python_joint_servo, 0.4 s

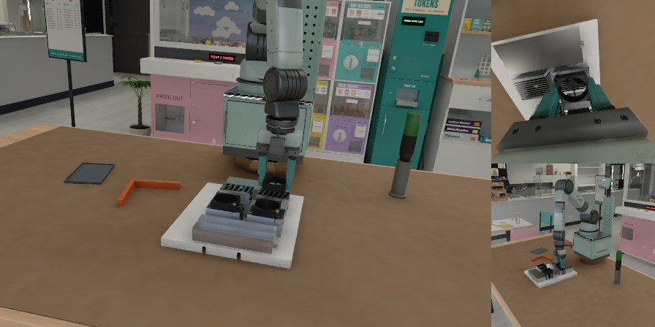R joints -10 43 7 128 -25 11 40, 353 71 90, 0 0 -100, 1 100 0, 52. Camera 1210 152 428, -93 -17 -33, -20 98 7
arm.servo_j([-0.172, 0.742, 0.125, 2.226, -0.437, 0.197, 0.704])
arm.gripper.move(0.052)

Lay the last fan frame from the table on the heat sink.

arm.servo_j([-0.178, 0.757, 0.116, 2.222, -0.440, 0.185, 0.705])
arm.gripper.move(0.042)
